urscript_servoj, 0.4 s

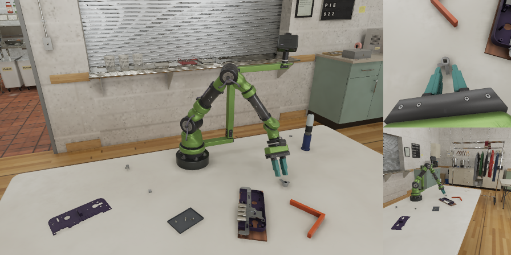R joints -43 31 20 117 -83 46 -74, 298 320 45, 52 -1 -85, 0 -100 1, 26. Camera 1160 -344 725, -88 26 -40, 29 96 -2
servoj([-0.7519, 0.5364, 0.3523, 2.0426, -1.4412, 0.8114, -1.2861])
rq_move(184)

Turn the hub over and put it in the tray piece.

servoj([-0.3880, 0.6436, 0.6069, 1.8092, -0.8748, 0.9426, -2.0641])
rq_move(191)
